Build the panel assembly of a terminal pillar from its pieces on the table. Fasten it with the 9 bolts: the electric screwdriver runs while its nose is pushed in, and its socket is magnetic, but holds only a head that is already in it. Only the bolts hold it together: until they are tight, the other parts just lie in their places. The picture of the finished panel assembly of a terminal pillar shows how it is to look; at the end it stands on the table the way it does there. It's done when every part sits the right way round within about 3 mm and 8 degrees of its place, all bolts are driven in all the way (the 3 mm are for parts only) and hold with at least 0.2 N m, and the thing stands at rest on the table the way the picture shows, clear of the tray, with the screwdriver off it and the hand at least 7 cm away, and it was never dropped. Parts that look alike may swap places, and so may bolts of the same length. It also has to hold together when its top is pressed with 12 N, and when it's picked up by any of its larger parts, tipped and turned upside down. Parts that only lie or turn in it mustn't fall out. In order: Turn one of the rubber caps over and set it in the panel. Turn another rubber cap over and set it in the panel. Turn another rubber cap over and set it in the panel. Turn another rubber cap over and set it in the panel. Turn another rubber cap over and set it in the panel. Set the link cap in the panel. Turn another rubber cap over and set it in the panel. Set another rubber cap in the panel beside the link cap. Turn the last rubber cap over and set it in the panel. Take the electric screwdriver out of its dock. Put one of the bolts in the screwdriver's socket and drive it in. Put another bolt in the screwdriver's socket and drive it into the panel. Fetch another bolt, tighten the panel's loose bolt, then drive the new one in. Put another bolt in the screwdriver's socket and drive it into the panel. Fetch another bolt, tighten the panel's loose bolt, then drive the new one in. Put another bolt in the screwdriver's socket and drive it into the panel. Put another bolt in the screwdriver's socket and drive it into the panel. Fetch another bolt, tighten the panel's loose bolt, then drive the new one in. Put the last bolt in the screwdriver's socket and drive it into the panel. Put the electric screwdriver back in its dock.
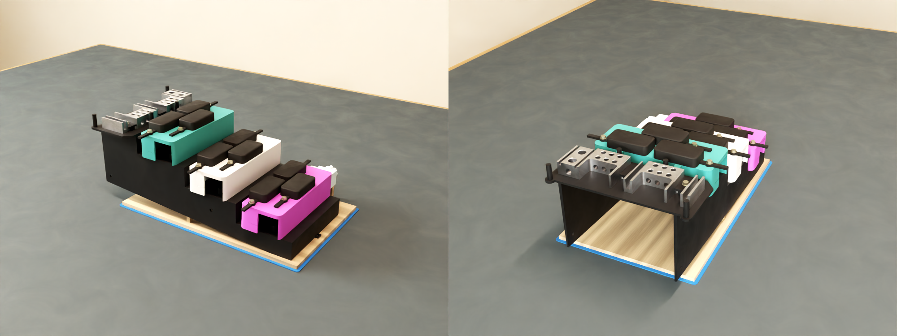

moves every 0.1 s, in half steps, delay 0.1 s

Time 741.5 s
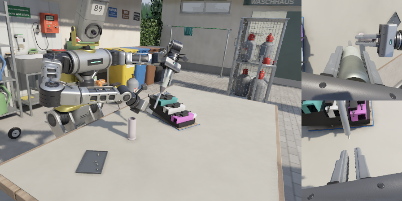C519 R505604502556560557573497432012e412566436 L524569519479587455421458455034e514549606

R453480444464480501500 L549492566512500488500e496478533
R443478435460474501500 L555494577516500485500
R440482428456470502500 L556498585517500483500
R438492426456468504500 L557502587517500483500
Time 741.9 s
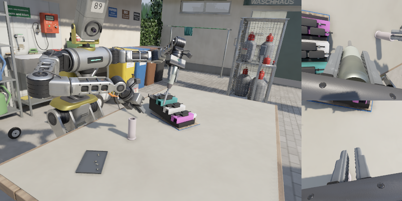C519 R494600489547575546583479449012e405557432 L535568534488593464418471451034e513545613

R440496426459466508500 L557496589515500483500
R439506424459464510500 L557498589517500483500
R439516424461462509500 L556504585518500485500
R437526424463462511500 L551510576514498485500
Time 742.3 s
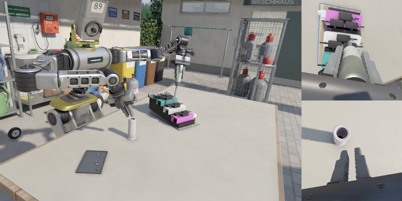C519 R481600473533589531594471481012e396551430 L548568554501597477415489449034e511543621

R440536426464462513500 L541514558510498488500
R441546432466464514500 L530518539509500492500
R443554435470464516500 L516516519
R444558439472464515500 L505514507502500498500
